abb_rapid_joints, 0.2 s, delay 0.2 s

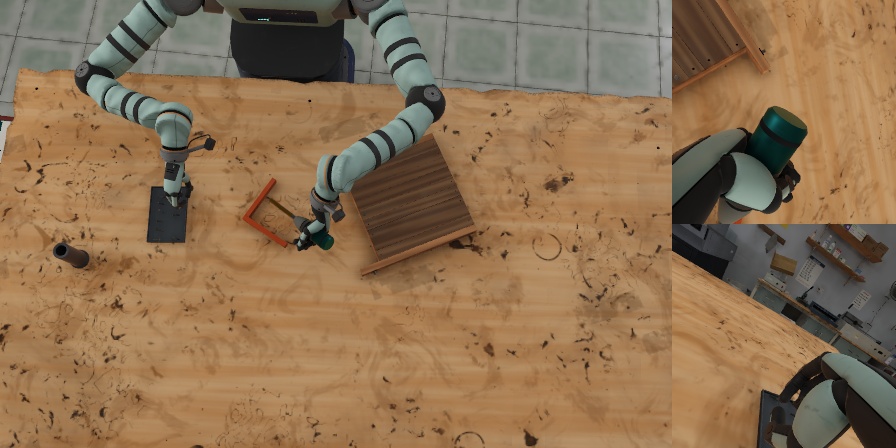R joints 70 63 -35 119 67 -104 115, 635 -203 75, 28 16 -95, 92 -33 21, 1, tips 15 29 91, 15 50 92, 6 37 61. L joints 103 52 -56 79 -127 81 -29, 751 85 163, 65 -70 -29, 0 -39 92, 0, tips 15 -43 99, 19 -44 104, 4 -35 99. Torso joints 81. Base. Camera 1035 175 1466, -25 -1 -97, -5 100 1
T_ROB_R: MoveAbsJ [69.9,62.6,-35.1,119.1,67.0,-104.2,114.6], vmax, fine, tool0;
T_ROB_R: g_MoveTo 1.2;
T_ROB_R: Set_thumb [14.9,29.2,90.8];
T_ROB_R: Set_index [15.2,49.5,91.9];
T_ROB_R: Set_middle [5.6,36.6,60.8];
T_ROB_L: MoveAbsJ [102.5,51.8,-56.4,79.4,-126.5,80.9,-28.8], vmax, fine, tool0;
T_ROB_L: g_MoveTo 0.0;
T_ROB_L: Set_thumb [14.6,-43.2,99.0];
T_ROB_L: Set_index [19.4,-44.4,104.0];
T_ROB_L: Set_middle [4.4,-34.5,99.2];
Set_torso [80.6];
Set_base [0.0,0.0,0.0];

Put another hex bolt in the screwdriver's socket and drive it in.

T_ROB_R: MoveAbsJ [71.5,64.6,-36.6,107.9,76.7,-100.1,94.0], vmax, fine, tool0;
T_ROB_R: g_MoveTo 2.2;
T_ROB_R: Set_thumb [14.6,29.3,90.7];
T_ROB_R: Set_index [15.2,50.2,92.0];
T_ROB_R: Set_middle [5.6,36.7,61.9];
T_ROB_L: MoveAbsJ [96.3,58.1,-51.0,78.3,-115.3,71.6,-53.3], vmax, fine, tool0;
T_ROB_L: Set_thumb [24.7,-57.3,90.9];
T_ROB_L: Set_index [15.4,-25.4,95.0];
T_ROB_L: Set_middle [4.4,-34.5,100.0];
